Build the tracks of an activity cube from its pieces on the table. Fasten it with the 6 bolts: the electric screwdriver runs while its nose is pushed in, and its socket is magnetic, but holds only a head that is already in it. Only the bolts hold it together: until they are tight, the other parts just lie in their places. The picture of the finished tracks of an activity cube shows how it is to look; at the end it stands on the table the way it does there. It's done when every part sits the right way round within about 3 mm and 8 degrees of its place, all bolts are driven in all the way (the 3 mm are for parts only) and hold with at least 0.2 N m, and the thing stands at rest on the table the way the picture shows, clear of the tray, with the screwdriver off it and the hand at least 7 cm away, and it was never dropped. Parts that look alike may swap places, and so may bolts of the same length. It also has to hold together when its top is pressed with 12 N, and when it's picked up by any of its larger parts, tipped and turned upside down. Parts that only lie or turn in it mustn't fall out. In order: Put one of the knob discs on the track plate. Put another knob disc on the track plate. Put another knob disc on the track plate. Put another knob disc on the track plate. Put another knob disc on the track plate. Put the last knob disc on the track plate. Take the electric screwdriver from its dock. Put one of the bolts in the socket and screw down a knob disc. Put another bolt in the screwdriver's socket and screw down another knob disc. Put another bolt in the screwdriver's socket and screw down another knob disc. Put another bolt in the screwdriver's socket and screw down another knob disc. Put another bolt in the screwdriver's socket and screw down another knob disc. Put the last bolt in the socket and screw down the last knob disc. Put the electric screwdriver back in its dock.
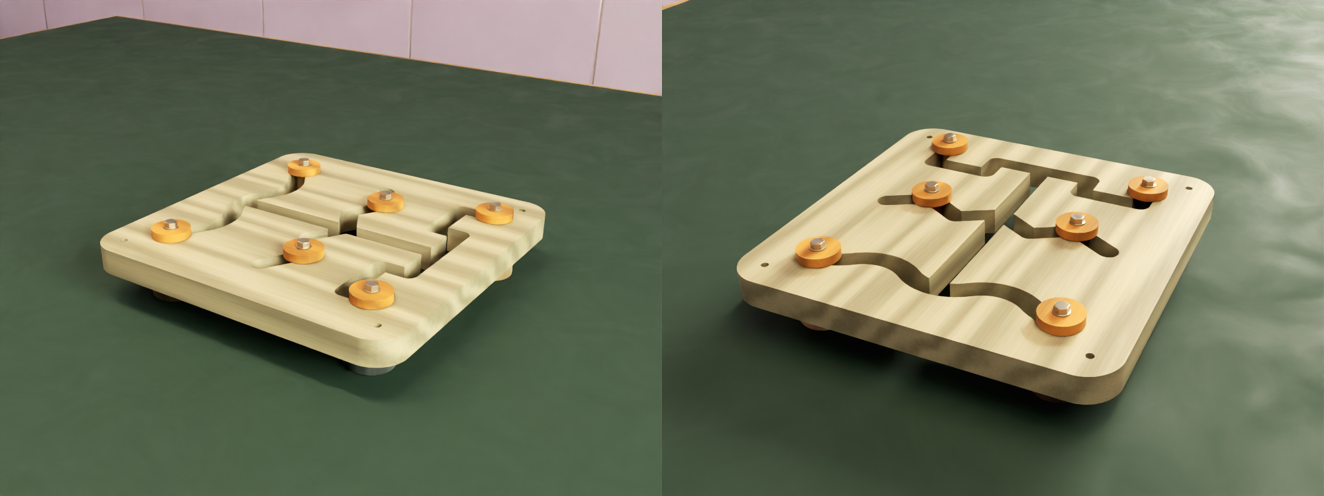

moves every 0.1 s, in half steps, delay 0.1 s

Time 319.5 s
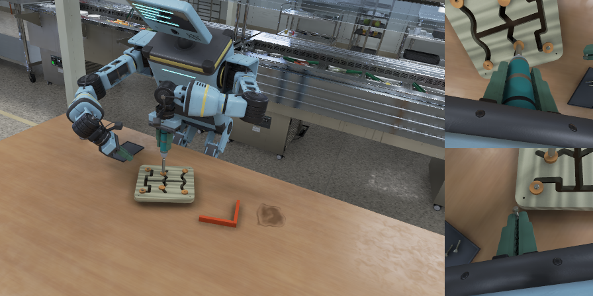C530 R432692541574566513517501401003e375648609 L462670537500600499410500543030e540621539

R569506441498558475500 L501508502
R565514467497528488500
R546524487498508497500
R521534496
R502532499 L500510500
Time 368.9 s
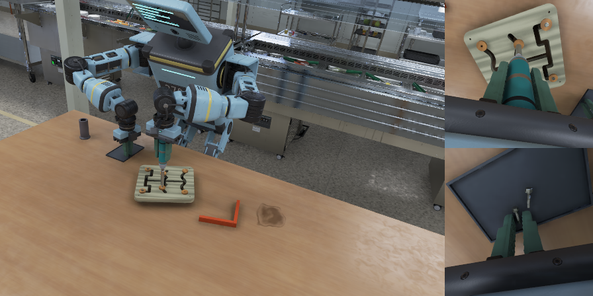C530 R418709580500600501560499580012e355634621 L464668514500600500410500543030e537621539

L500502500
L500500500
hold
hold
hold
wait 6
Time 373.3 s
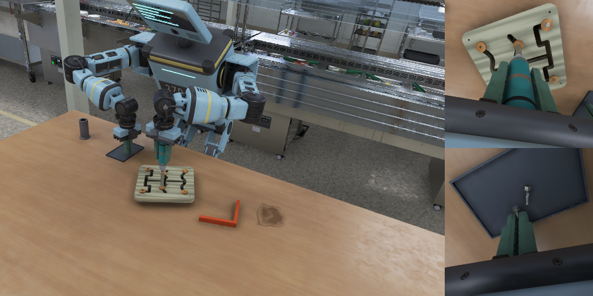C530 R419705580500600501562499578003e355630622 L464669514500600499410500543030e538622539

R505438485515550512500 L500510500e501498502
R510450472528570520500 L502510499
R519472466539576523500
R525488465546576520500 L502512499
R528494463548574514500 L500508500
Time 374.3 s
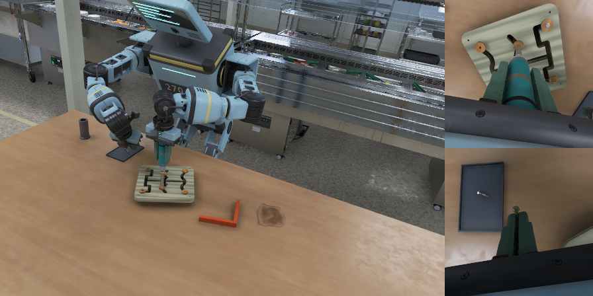C530 R430691563526576560592500461003e387636600 L464670514500600499410500543030e537621539

R541504430521588484500 L500510500
R539506424513590484500e475526514
R540506422507594486500
R540504422502592489500 L501510502
R548500423501584490500
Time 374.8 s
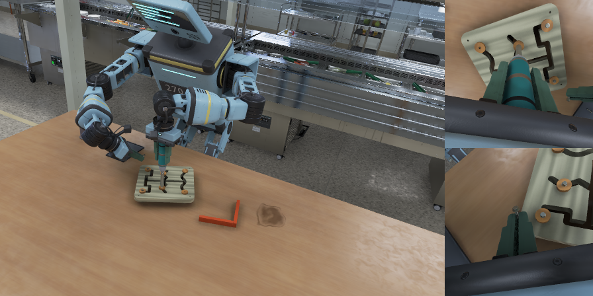C530 R442692544575560526532501405003e381644604 L464670514500600499410500543030e537622539

R559502433499572491500
R559510455497544495500
R549520480497516499500
R529528493 L502510499
R511530498
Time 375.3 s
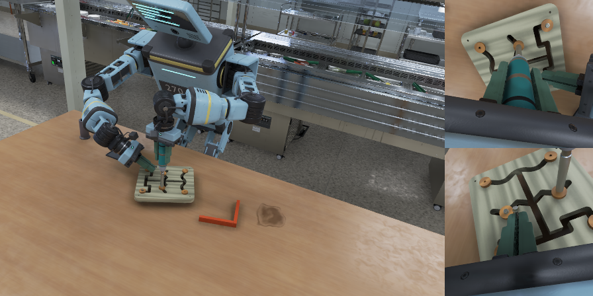C530 R456695533582556492490501400003e381648605 L464670514500600499410500543030e538622539

R502526499
R501516497 L500510500
R500508500
R500506500
hold
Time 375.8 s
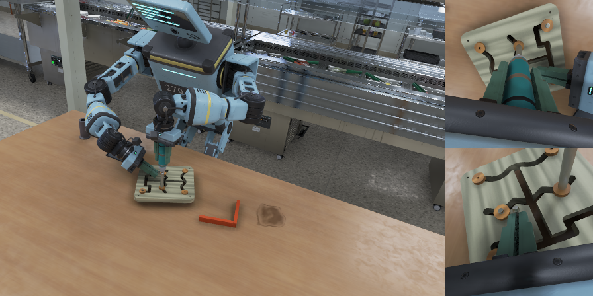C530 R457699532582556492490500401003e382650605 L464671514500600499410500543030e537622539

L501510502
hold
L500512500
hold
hold
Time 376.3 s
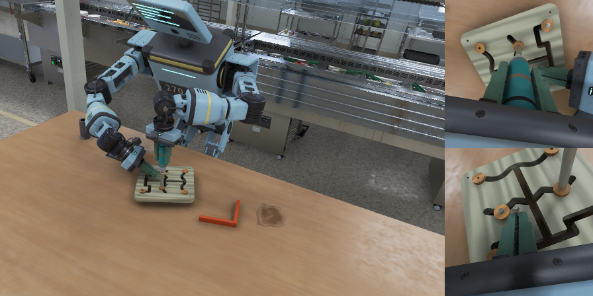C530 R457699532582556492490500401003e382650605 L464671514500600499410500543030e537622539

L501510502
hold
hold
L502512499
hold
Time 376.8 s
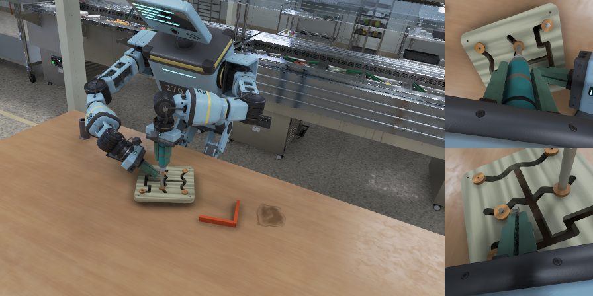C530 R457699532582556492490500401003e382650605 L464671514500600499410500543030e538623539

hold
hold
L500510500
hold
hold
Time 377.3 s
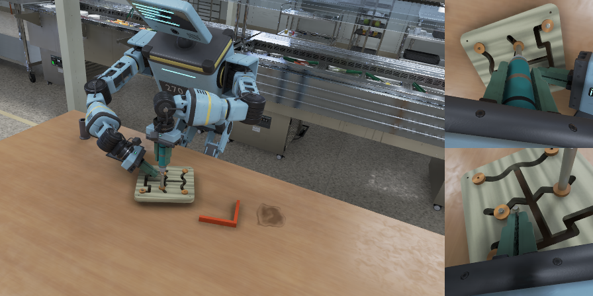C530 R457699532582556492490500401003e382650605 L464671514500600499410500543030e538623539

hold
hold
hold
hold
L500504500
L501496502
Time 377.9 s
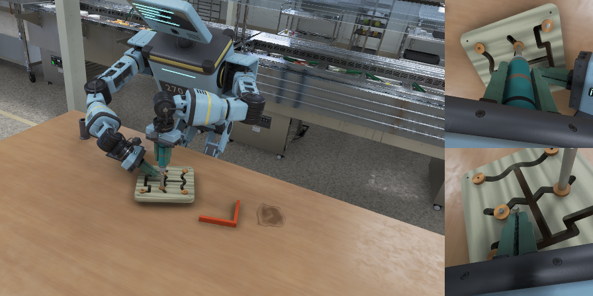C530 R457699532582556492490500401003e382650605 L464671514500600499410500543030e537623539

L501482502
L501464502e498476501
L498432501
L497412502
R498502501 L493414519
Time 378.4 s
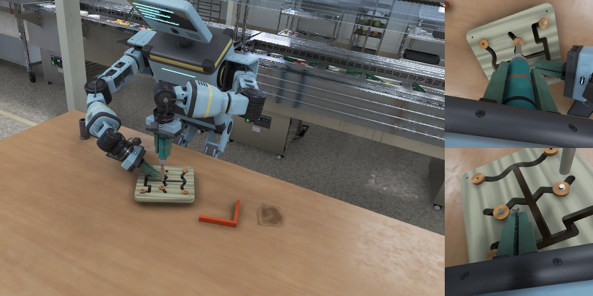C530 R457699532582556492490500401003e383650605 L464658514500600500410500543030e536616539

R498492501 L487428542
R502474503499500491500 L482456560
R510452505498500475500 L483480569e497482502
R518448510497500459500 L484496560
R521456510496500446500 L490502543
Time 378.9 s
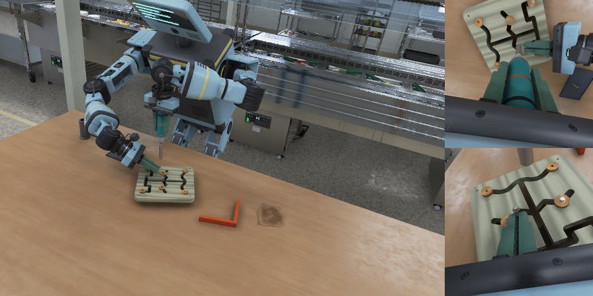C530 R459690533590542491490501400003e381653607 L460648529500600499410500543030e535610540

R515470509494500447500 L495504525
R509480506495500460500
R505490504497500478500
R504498502499500491500 L500498500
hold
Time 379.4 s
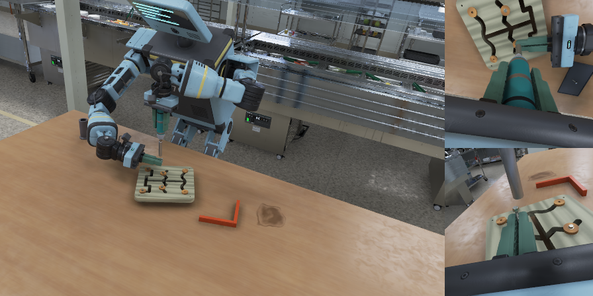C530 R462686535599513490490500400003e384664612 L459648532500600500410500543030e535610540

R500500500
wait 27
L501500502
L504504507
L508510509
L507510507
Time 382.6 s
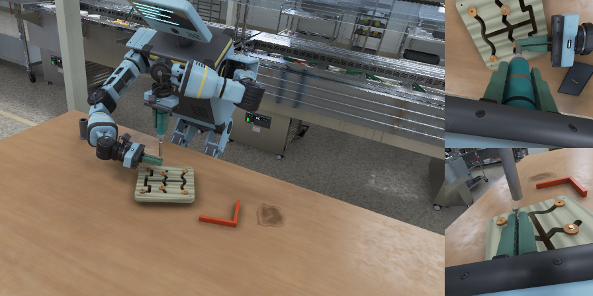C530 R462686535599513491490500400003e384664612 L460649533500600500410500543030e536611540

L504510507
L501508504
L498506501
L500504500
L502504499500502500500
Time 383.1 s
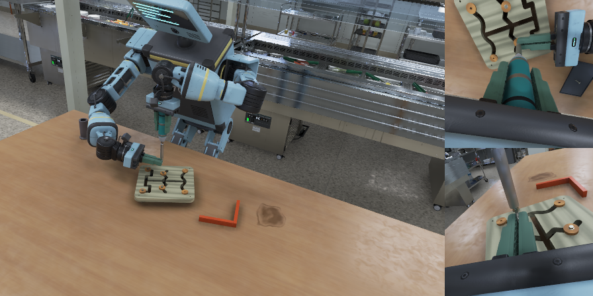C530 R462686535599513491490500400003e384664612 L461652534500600500410500543030e536612540

L502504499500514500500
L500502500500530500500
L500502500500550500500
L500502500500568500500
L500502500500576500500e502502499
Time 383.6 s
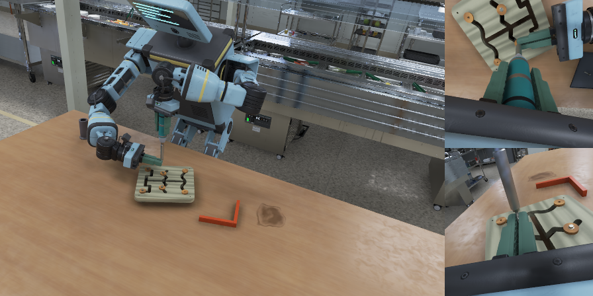C530 R462686535599513490490501400003e384664611 L461652534500600500426500567030e536614540

Re493500500 L500502500500578500500
L500502500498578501500
R499492498499500498500 L502496499498578501500
L503504501500576500500
L502500499498570501500
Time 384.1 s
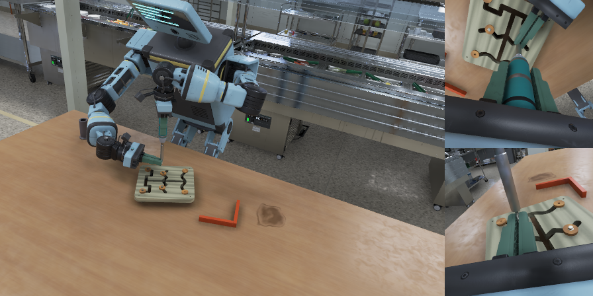C530 R462686535599512490490501400003e383664611 L461653534499600501491499600030e537615540

L500500500497554499500
L500502500499534498500
L499500498499508498500
L502500499499488498500
L502500499497470499500
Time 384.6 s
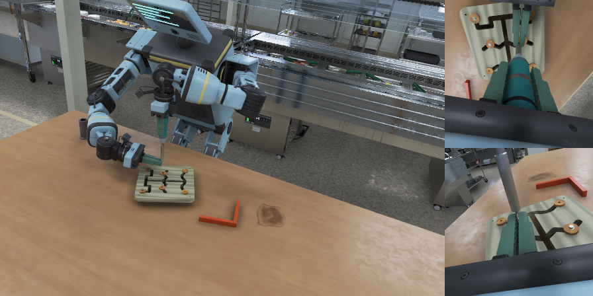C530 R462686535599513490490501400003e383664611 L461653534499600501522499597030e536616539

L502500499497460499500
L499500498499466498500e500492500
Re498498501 L499500498499478498500
L500500500e501496502
Re503492501 L502496499497496499500
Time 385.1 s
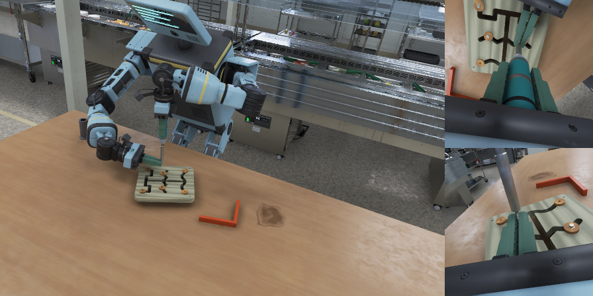C530 R461686534599512490490500400003e383663611 L461652534499600500496500600030e537614540

Le500506500
Re496506501
Le500492500
R501504504
hold
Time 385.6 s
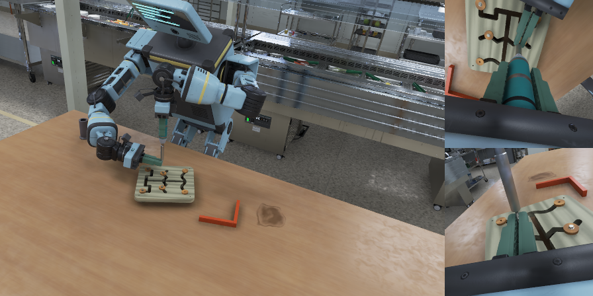C530 R462686535599513490490501400003e382664611 L461653534499600501495499600030e537615539

hold
hold
hold
hold
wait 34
R498498501500500500515
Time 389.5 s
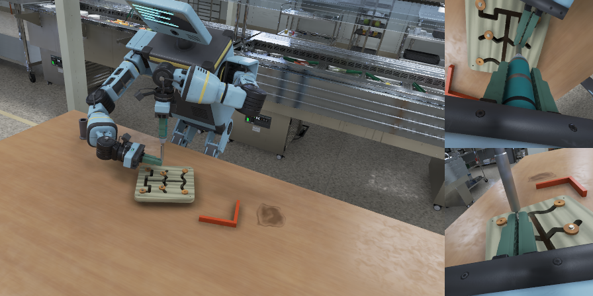C530 R462686535599513490490501400003e382664611 L461653534499600501495499600030e537615539

R498498501500500500510
hold
R494502502
R485502503
R463500505500498500500 L502498503501496502500
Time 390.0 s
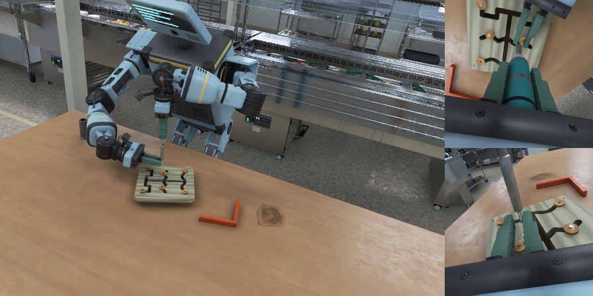C530 R461686535599513490490501400013e381664612 L461653534500600500495500600030e537615539

R436500508501496502500 L509500506500486500500
R420500524500480512500 L521502510500470500500
R417502545499460524500 L533504517500452500500
R431504559494442535500e512432464 L542504520500440500500
R449510569490428543500 L547504522500432500500
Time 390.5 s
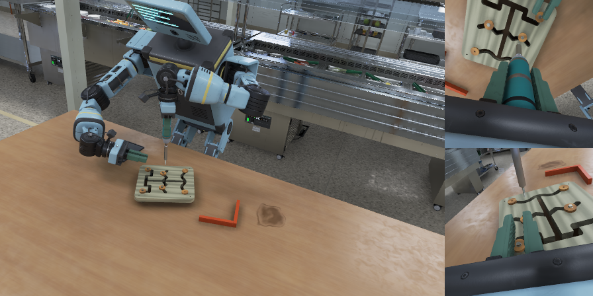C530 R442686542596525510510500401013e377655609 L466654537499600499468500595030e544615540

R463512572483420544500 L549506523501428502500
R466514572478418543500 L550512522503428501500
R465510568473420539500 L546514520502432499500
R459510562468420535500 L542522520500440500500e544504512
R459512558462420530500e475450502 L531526515500458500500
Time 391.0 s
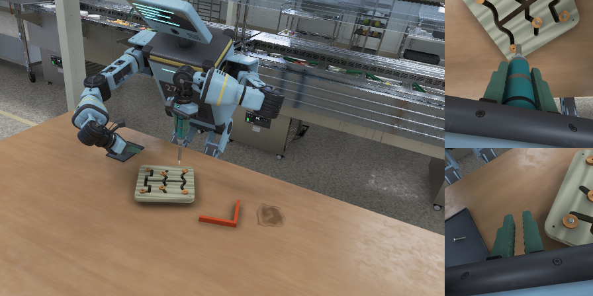C530 R432689560553563557574499432013e382641602 L479657542500600499417500556030e557617543

R461512554458420523500 L515522509502478499500
R463510550455420515500 L502514503
R463510550453420509500 L498508501
R468508547453424502500
R474510548455424496500
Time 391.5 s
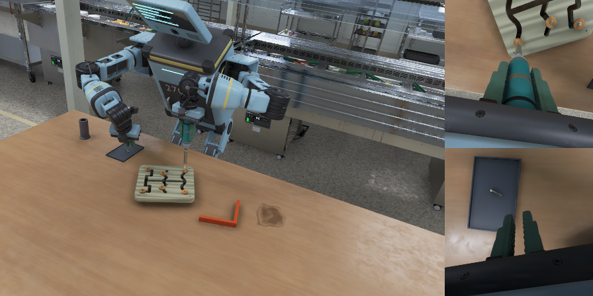C530 R421692574500590543600499501013e368631609 L482662544500600500410500543030e559618544

R479518545457426490500e435488554
R482526543461428485500
R488538536469438482500
R494550528477454484500
R498548518488472489500
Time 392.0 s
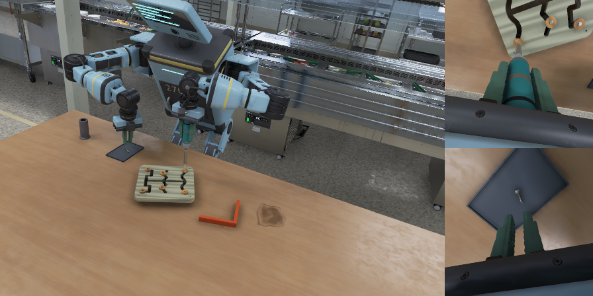C530 R417699585497600505579500561013e353633624 L482662544500600500410500543030e559618544

R500536507
R501520502499498498500
hold
hold
hold
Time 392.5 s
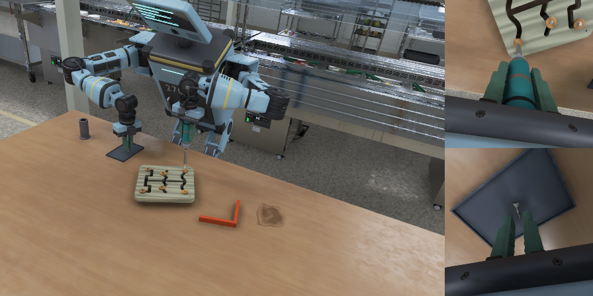C530 R417706586500600501574499568013e352636627 L482662544500600500410500543030e559618544

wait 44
R500502500
R500506500500504500500 L501500502
R500510500500506500500 L502504503
R500510500500506500500 L503506505
R498510501 L502506503
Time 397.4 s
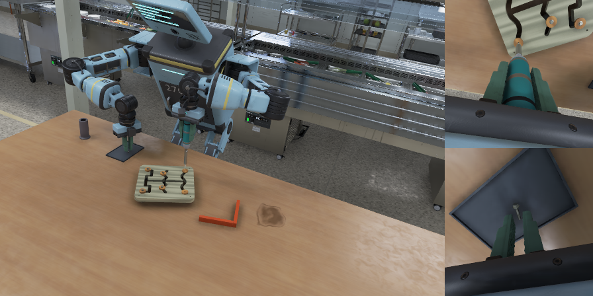C530 R417707586500600501576499565013e352637627 L483663545500600500410500543030e559619544

R498508501500502500500 L500504500
R500506500 L499504498
R500506500 L498504501
R500506500 L499504503
L501504502
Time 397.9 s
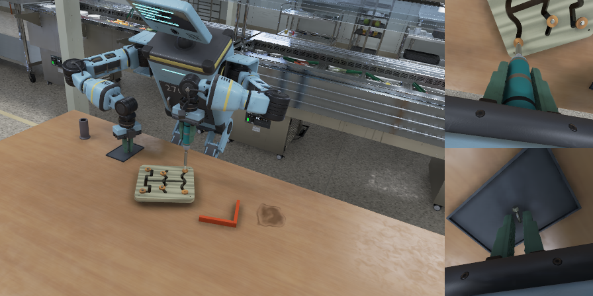C530 R417709586500600501577499564013e352638627 L483665545500600500410500543030e559619544

L502504499
L500504500
L500506500
L499508498
L500498500
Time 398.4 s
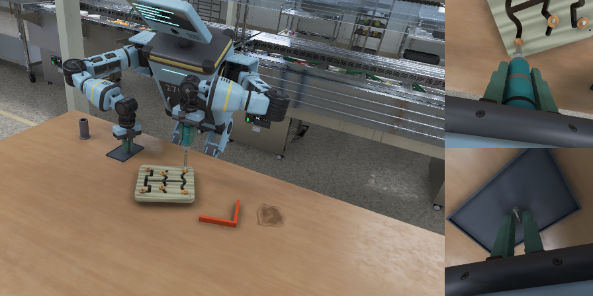C530 R417709586500600501577499564013e352638627 L483666545500600500410500543030e559620544

hold
hold
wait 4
L503496501
L501492502
L499490498
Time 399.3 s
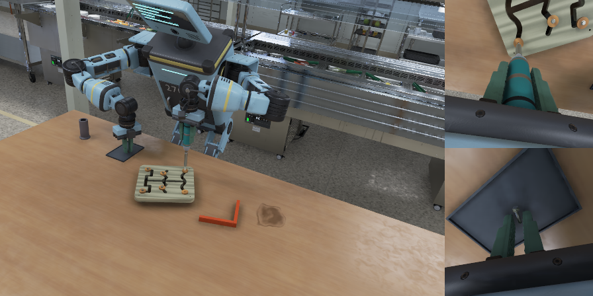C530 R417709586500600501576499564013e352638627 L483665545500600500410500543030e560620544

L498488497
L498490497
L496490498
L496492498
hold
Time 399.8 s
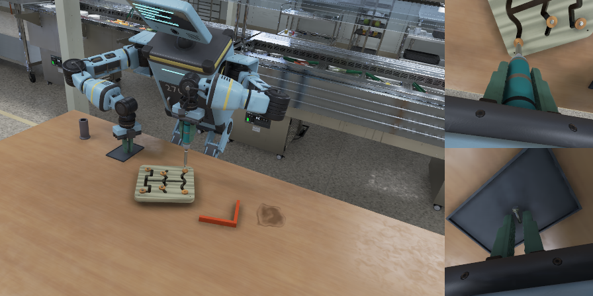C530 R417709586500600501577499564013e352638627 L482662544500600500410500543030e559619543

hold
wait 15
L504500502
L505502504
L505506504
L501506502
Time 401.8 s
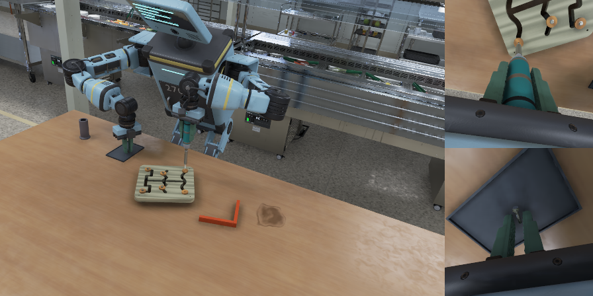C530 R417709586500600501577499564013e352638627 L483663545500600500410500543030e560619544

L500506500
L500504500
L502504499
L502504499
L500506500
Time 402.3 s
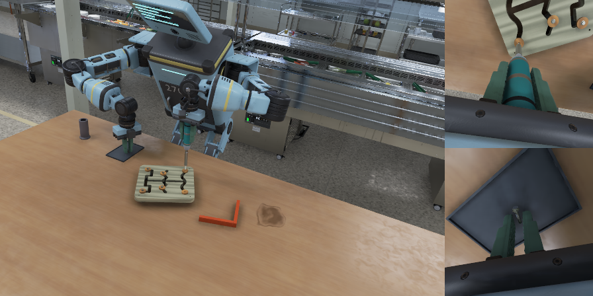C530 R417709586500600501577499564013e352638627 L483665544500600500410500543030e560620544

L498506501
L500498500
hold
hold
hold
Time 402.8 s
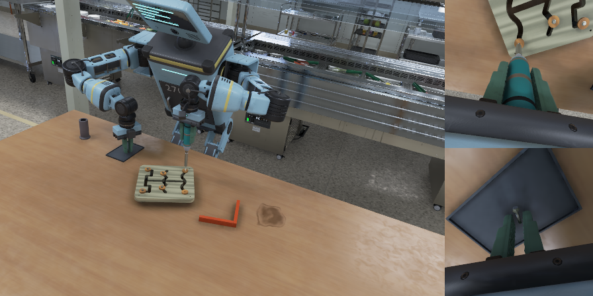C530 R417709586500600501577499564013e352638627 L483665544500600500410500543030e560620544

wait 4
L501494502
L498492501
L497490499
L497490499
L496490498
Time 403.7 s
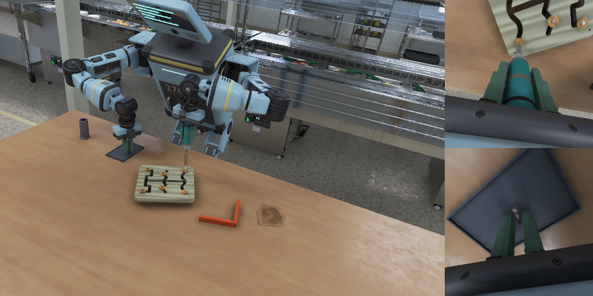C530 R417709586500600501577499564013e352638627 L483664544500600500410500543030e560619544

L497492495
L498496497
hold
hold
hold
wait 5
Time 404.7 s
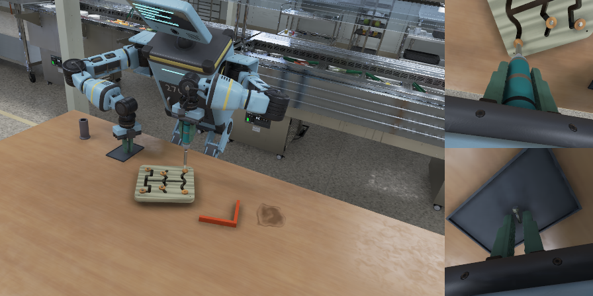C530 R417709586500600501577499564013e352638627 L482663544500600500410500543030e559619543

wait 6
L501498502
L503500505
L504502507
L503504505
L501504502
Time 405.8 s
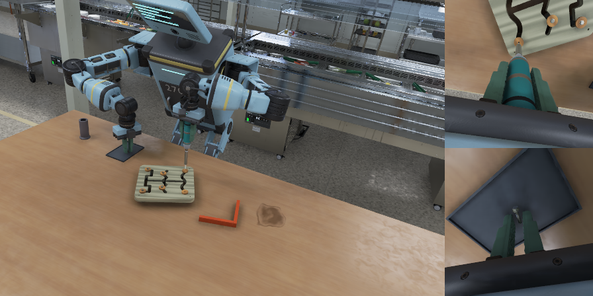C530 R417709586500600501577499564013e352638627 L483663545500600500410500543030e560619544

L499504498
L499504498
L500504500
L501504502
L501504502
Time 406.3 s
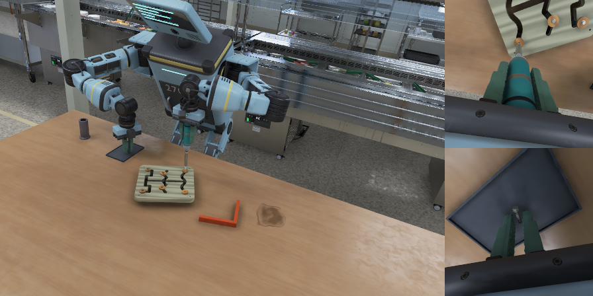C530 R417709586500600501577499564013e352638627 L483665545500600500410500543030e560620544

L500502500
L500504500
L499506498
L500498500
hold
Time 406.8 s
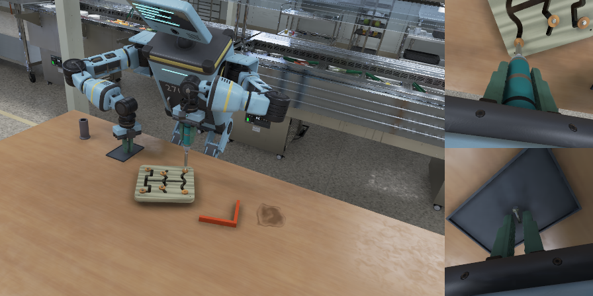C530 R417709586500600501577499564013e352638627 L483665545500600500410500543030e560620544

hold
hold
hold
hold
hold
L502498499
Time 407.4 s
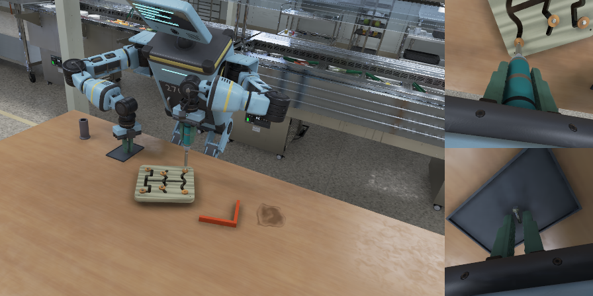C530 R417709586500600501577499564013e352638627 L483665545500600500410500543030e560620544

L503494501
L501490502
L499488498
L496490498
L495490496
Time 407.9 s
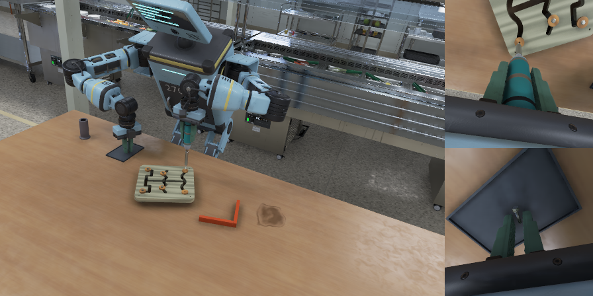C530 R417709586500600501577499564013e352638627 L483663545500600500410500543030e560620544

hold
L499496498
hold
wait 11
L502500503
L502502503
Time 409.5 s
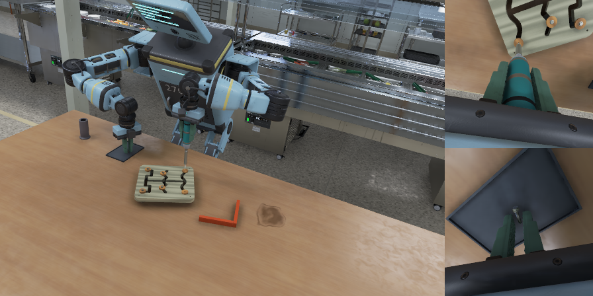C530 R417709586500600501577499564013e352638627 L483663544500600500410500543030e559619544

L502504503
L501504502
L500504500
L500504500
L500504500
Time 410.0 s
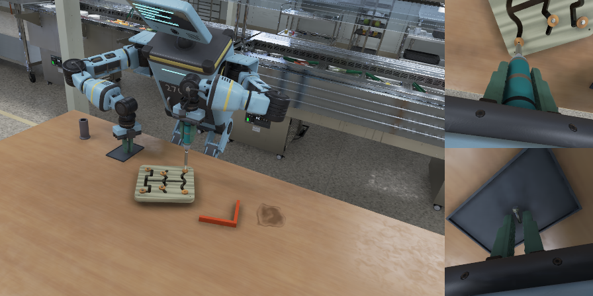C530 R417709586500600501577499564013e352638627 L483664545500600500410500543030e560620544

L500504500
L500504500
L500506500
L499506503
L500498500
